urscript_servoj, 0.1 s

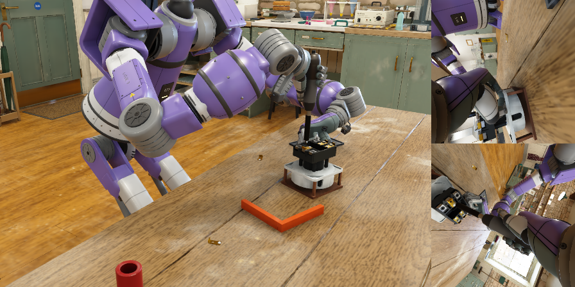R joints 86 35 -39 105 103 -63 -117, 542 10 1024, 66 66 -35, -73 67 -14, 0, tips 65 96 79, 21 36 80, 5 31 71, -11 30 66. L joints 68 34 -37 85 109 -83 -146, 496 52 812, 37 -76 -54, 90 44 0, 0, tips 16 -41 105, 19 -50 107, 7 -45 63, -11 -43 56. Torso joints 350. Base. Camera 883 -948 1254, -53 77 -36, 82 57 0
servoj([1.5092, 0.6104, -0.6769, 1.8290, 1.7893, -1.1006, -2.0375]) # right
rq_move(255) # right
set_thumb([0.065, 0.096, 0.079]) # right
set_index([0.021, 0.036, 0.080]) # right
set_middle([0.005, 0.031, 0.071]) # right
set_ring([-0.011, 0.030, 0.066]) # right
servoj([1.1835, 0.5901, -0.6481, 1.4901, 1.9030, -1.4555, -2.5558]) # left
rq_move(255) # left
set_thumb([0.016, -0.041, 0.105]) # left
set_index([0.019, -0.050, 0.107]) # left
set_middle([0.007, -0.045, 0.063]) # left
set_ring([-0.011, -0.043, 0.056]) # left
set_torso([0.350])
set_base([0.000, 0.000, 0.0000])

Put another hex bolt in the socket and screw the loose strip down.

servoj([1.5041, 0.6089, -0.6807, 1.8273, 1.7855, -1.0992, -2.0400]) # right
set_thumb([0.064, 0.096, 0.080]) # right
set_index([0.021, 0.036, 0.078]) # right
set_middle([0.005, 0.033, 0.069]) # right
set_ring([-0.011, 0.032, 0.063]) # right
servoj([1.1740, 0.5876, -0.6520, 1.4821, 1.8942, -1.4521, -2.5709]) # left
rq_move(254) # left
set_thumb([0.019, -0.050, 0.101]) # left
set_index([0.022, -0.041, 0.101]) # left
